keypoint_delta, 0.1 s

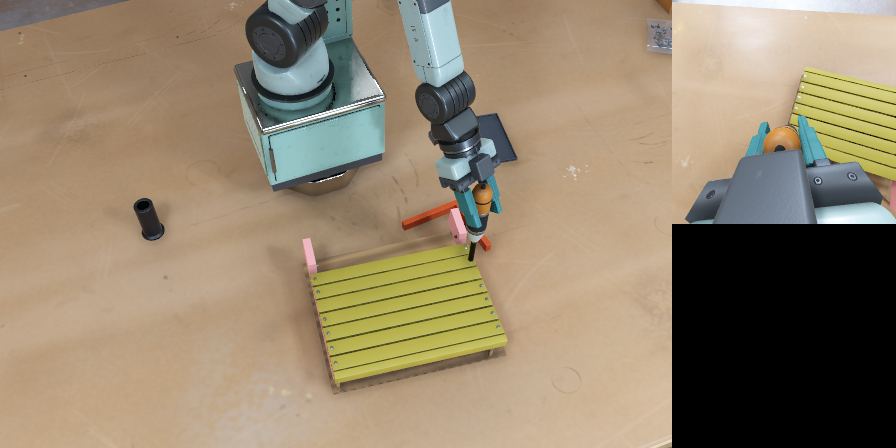R 206 1005 808, 31 86 -40, -79 0 -62, 39. Camera 1219, -4 78 62, 100 5 0

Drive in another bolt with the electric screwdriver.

R500505499491500495506500506
